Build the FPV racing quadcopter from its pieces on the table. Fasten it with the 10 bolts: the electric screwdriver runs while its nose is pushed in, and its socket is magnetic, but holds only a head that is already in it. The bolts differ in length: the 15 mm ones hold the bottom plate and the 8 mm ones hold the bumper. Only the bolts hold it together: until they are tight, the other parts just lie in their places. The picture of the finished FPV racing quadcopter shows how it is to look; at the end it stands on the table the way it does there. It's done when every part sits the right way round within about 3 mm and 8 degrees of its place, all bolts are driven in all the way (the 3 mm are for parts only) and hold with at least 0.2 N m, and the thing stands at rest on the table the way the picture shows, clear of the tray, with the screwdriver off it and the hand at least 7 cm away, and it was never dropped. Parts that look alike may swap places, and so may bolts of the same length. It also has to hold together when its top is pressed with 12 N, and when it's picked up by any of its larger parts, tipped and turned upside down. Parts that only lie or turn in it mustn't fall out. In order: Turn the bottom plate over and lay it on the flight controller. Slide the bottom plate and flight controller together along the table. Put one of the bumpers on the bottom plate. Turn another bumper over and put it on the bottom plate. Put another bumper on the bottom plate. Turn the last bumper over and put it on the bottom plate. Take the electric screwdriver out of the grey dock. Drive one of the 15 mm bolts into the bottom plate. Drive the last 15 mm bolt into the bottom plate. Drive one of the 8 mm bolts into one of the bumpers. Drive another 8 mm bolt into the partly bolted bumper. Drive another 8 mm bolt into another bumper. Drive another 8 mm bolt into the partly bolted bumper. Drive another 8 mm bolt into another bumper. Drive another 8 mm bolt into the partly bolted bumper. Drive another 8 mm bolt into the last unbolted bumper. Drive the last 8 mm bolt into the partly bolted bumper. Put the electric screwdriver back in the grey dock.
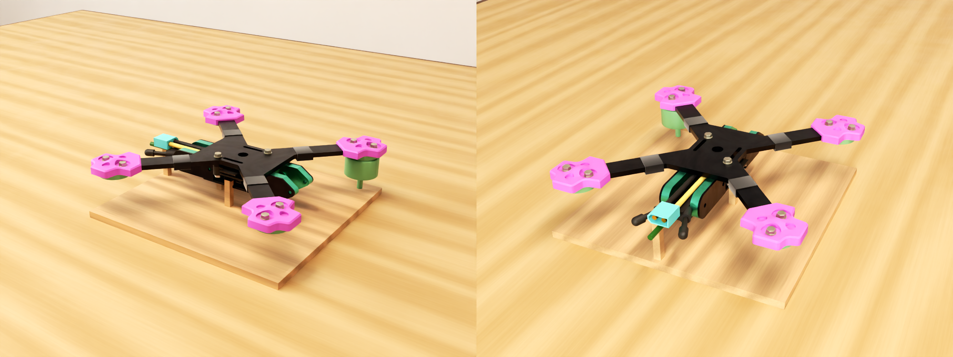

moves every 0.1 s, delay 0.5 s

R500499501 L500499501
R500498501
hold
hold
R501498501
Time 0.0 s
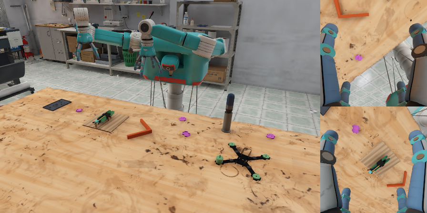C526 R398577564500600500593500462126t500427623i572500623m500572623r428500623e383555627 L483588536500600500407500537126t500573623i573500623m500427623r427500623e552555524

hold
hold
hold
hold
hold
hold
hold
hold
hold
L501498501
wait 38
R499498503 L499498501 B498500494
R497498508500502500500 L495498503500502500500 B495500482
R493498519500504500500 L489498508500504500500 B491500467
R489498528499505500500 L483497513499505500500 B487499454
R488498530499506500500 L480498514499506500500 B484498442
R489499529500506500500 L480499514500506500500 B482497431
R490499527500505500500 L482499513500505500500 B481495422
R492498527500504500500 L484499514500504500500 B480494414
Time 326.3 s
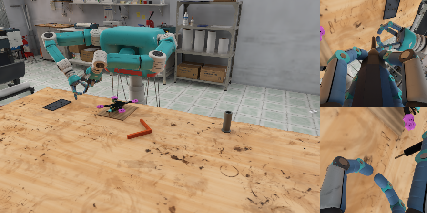C526 R377641578554577466445501416007t500490611i592500612m500510611r404500609e310570651 L402610553454573550412469464028t500521622i521500622m500479622r480500622e495579547

R453505495513507516500 L528498514481519492500i464503472m498536474r535503474
R456511495511506515500i502500498 L527499514483519491500i464503472m498536474r535503474
R462518496509505514500 L526501513484519490500i464503472m498536474r536503474
R472521498506504510500e507506484 L522503511487517491500i464503472m498536474r536503474
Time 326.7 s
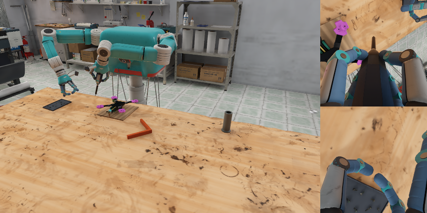C526 R357642578535591478439504421007t500490611i592500612m500510611r404500608e310564651 L414608556469589534405468496028t500521622i521500622m500479622r480500622e502569545

R485518500503503506500 L516505508491512493500i464503472m498536474r535503474
R494512501501501503500i504500497 L509504505495507495500i464503472m498536474r535503474
L504503504498503497500i464503472m498536474r535503474
L501500502i464503472m498536474r536503474
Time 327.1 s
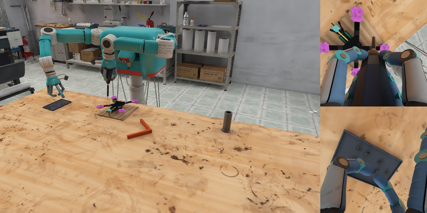C526 R334646576508600495430502429007t500490611i591500613m500510611r404500608e313563643 L428608562489599511407486534028t500521622i521500622m500479622r480500622e505559545

Ri503500497 Li464503472m498536474r536503474
Ri503500497 Li464503472m498536474r535503474
Ri503500497 L500498501i464503472m498536474r535503474
Li464503472m498536474r535503474
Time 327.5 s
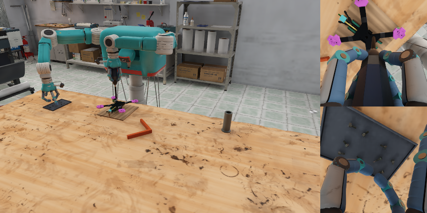C526 R327653576501600500427500431007t500490611i591500613m500510611r404500608e315565639 L434611564499600500413499549028t500521622i521500622m500479622r480500622e504558545

Ri503500497 Li464503472m498536474r536503474
Ri503500497 Li464503472m498536474r536503474
Li464503472m498536474r536503474
Li464503472m498536474r535503474
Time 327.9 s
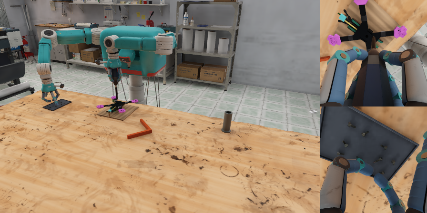C526 R327653576501600500427500431007t500490611i593500612m500510611r404500608e315565640 L434611565500600500413500549028t500521622i521500622m500479622r480500622e504558545

Ri505500495 Li464503472m498536474r535503474
Li464503472m498536474r535503474
Li464503472m498536474r536503474
Ri503500497 Li464503472m498536474r536503474
Ri503500497 Li464503472m498536474r536503474
Li464503472m498536474r535503474
Li464503472m498536474r535503474
Li464503472m498536474r536503474
Li464503472m498536474r536503474
Li464503472m498536474r536503474
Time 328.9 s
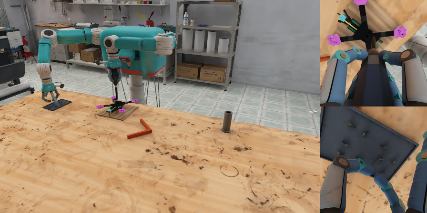C526 R327653576501600500427500431007t500490611i593500612m500510611r404500608e315565640 L434612565500600500413500549028t500521622i521500622m500479622r480500622e504558545

Li464503472m498536474r535503474
Li464503472m498536474r535503474
Li464503472m498536474r536503474
Li464503472m498536474r536503474
Li464503472m498536474r536503474
Li464503472m498536474r535503474
Li464503472m498536474r535503474
Li464503472m498536474r536503474
Li464503472m498536474r536503474
Li464503472m498536474r536503474
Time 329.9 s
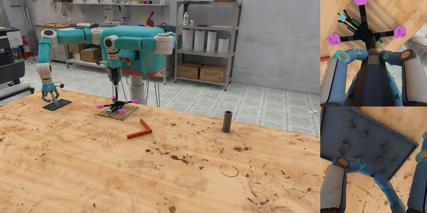C526 R327653576501600500427500431007t500490611i593500612m500510611r404500608e315565640 L434612565499600500413500549028t500521622i521500622m500479622r480500622e504558545

Li464503472m498536474r535503474
Li464503472m498536474r535503474
Li464503472m498536474r536503474
Li464503472m498536474r536503474
Li464503472m498536474r536503474
Li464503472m498536474r535503474
Li464503472m498536474r535503474
Li464503472m498536474r536503474
Li464503472m498536474r536503474
